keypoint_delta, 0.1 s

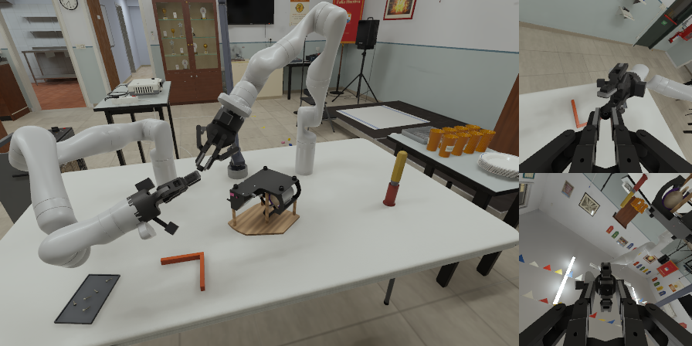R -179 340 579, 82 -29 49, -22 63 74, 31. L -145 305 621, -46 62 -64, -86 -48 15, 15. Camera 1410, -1 49 87, 100 1 0

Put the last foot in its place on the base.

R488509487503505500503506499 L508500512516512500492499505
